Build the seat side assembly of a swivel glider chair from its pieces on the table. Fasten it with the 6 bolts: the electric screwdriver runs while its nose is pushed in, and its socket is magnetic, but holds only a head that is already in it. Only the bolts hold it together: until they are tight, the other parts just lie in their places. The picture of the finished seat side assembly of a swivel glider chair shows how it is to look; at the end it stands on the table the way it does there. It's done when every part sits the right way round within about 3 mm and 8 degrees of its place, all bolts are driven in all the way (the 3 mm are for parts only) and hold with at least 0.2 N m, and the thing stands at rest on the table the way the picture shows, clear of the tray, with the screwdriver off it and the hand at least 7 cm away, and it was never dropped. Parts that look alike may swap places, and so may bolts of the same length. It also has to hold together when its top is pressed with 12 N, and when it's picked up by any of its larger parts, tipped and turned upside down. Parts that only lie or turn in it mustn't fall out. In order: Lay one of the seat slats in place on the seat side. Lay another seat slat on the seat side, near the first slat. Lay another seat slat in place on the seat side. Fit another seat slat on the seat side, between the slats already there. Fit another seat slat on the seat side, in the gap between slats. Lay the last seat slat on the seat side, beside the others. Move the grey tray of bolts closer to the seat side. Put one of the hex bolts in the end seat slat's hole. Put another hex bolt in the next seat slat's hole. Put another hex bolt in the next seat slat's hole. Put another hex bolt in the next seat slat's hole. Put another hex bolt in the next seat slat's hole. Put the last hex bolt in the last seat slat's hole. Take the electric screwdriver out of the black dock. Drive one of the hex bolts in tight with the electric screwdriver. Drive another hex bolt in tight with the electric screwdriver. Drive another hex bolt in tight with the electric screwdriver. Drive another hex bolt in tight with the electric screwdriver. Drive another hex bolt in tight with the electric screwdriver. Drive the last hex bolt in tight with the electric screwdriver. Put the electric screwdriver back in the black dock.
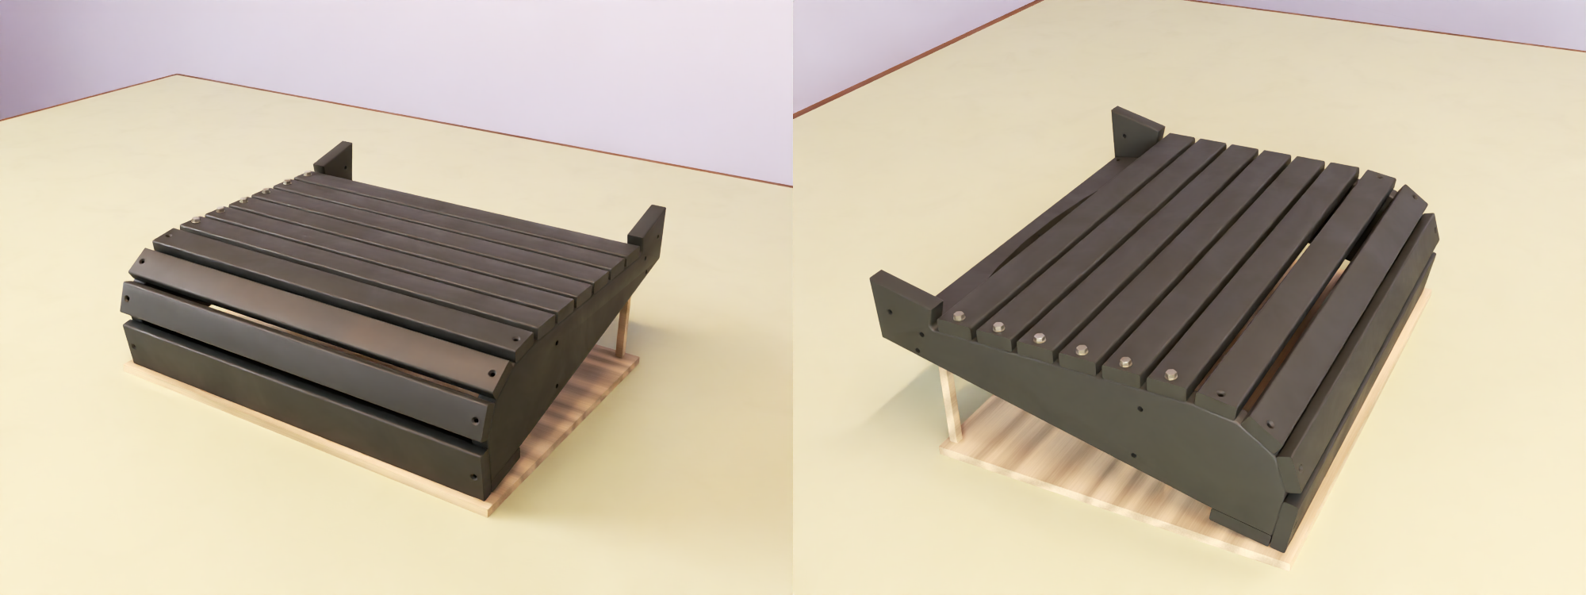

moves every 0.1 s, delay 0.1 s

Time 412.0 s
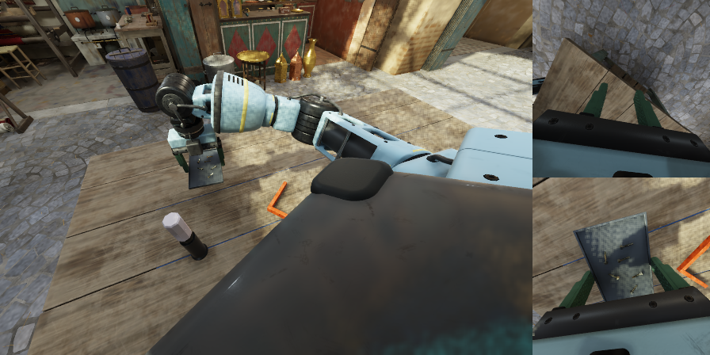C550 R456599343500600501597500526096e531560344 L369573209500600500425500566046e395530136 E455550

hold
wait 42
B499499500
B498496498
B496492497
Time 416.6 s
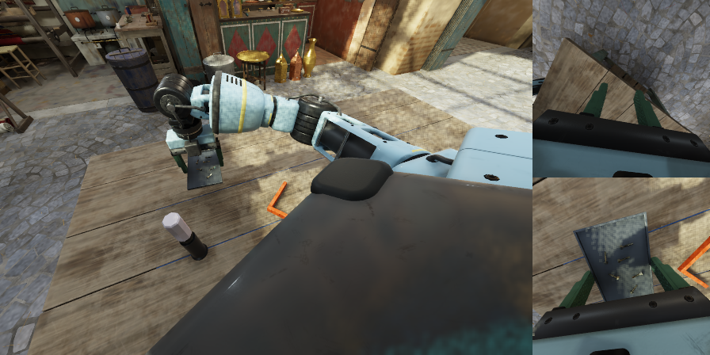C551 R455599342500600501596500526096e531559343 L369573209500600500425500566046e395530136 E455550

B493487495
B491483494
B489479492
B487476491
